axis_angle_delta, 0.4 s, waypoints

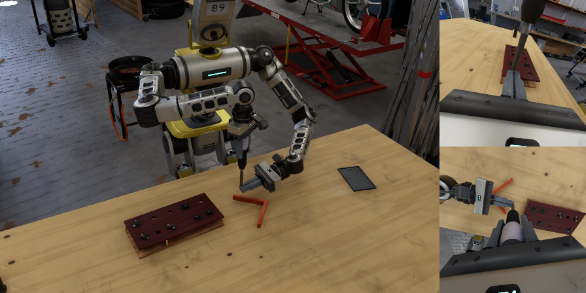R 444 -60 1038, 3 2 -100, 50 -87 0, 34. L 442 -50 881, 0 -98 -21, -100 0 1, 2. Base. Camera 1428 -606 1794, -76 36 -55, 42 91 0

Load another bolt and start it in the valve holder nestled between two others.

right position: 0.0 0.0 -0.2; rotation: -0.74 -0.67 -0.06 0.2; gripper: 0.0
left position: 0.0 0.0 0.6; rotation: -0.97 -0.18 -0.15 0.6; gripper: 0.0
base: 0.0 0.0 0.0
